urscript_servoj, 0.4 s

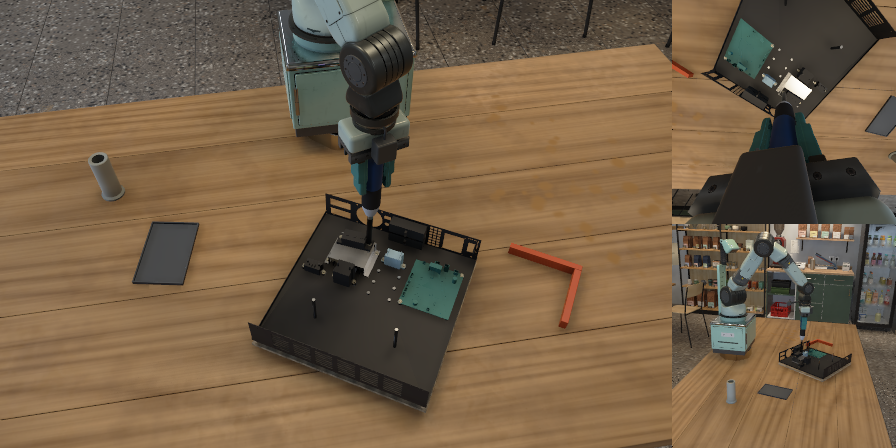R joints 34 33 44 119 -35 41 19, 413 -22 226, 0 0 -100, 25 -97 0, 32. Camera 1050 -164 892, -64 8 -76, 15 99 -2
servoj([0.5959, 0.5827, 0.7719, 2.0725, -0.6124, 0.7184, 0.3239])
rq_move(167)

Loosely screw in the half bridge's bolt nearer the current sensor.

servoj([0.6661, 0.6295, 0.8834, 2.0716, -0.7072, 0.7763, -0.0663])
rq_move(194)
